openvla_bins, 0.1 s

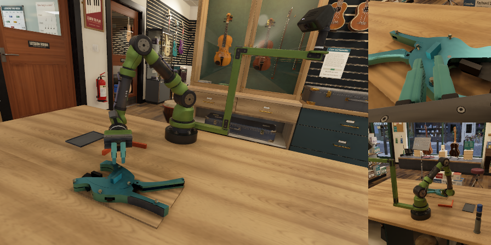R -212 116 609, 28 58 -76, -94 2 -33, 16. Camera 388, 9 -94 -31

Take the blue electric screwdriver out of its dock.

128 121 130 131 131 126 44
